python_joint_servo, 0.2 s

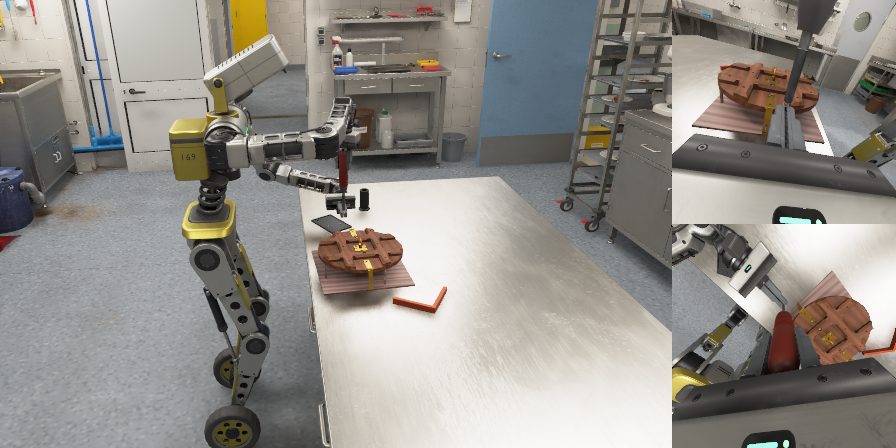R joints 92 6 -82 82 91 -98 16, 435 40 301, 0 0 -100, 87 -50 0, 31. L joints 22 25 -33 71 -60 70 -99, 436 49 112, 0 -99 -10, -100 0 0, 2. Torso joints 457. Base. Camera 214 -1779 926, 10 90 -42, 99 -11 -1
right.servo_j([1.613, 0.102, -1.432, 1.427, 1.592, -1.716, 0.280])
right.gripper.move(0.031)
left.servo_j([0.379, 0.437, -0.570, 1.239, -1.044, 1.225, -1.726])
left.gripper.move(0.002)
torso.move(0.457)
base.move(0.000, 0.000, 0.000)

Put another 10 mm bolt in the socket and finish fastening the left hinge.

right.servo_j([1.603, 0.107, -1.437, 1.435, 1.583, -1.707, 0.281])
right.gripper.move(0.000)
left.gripper.move(0.000)
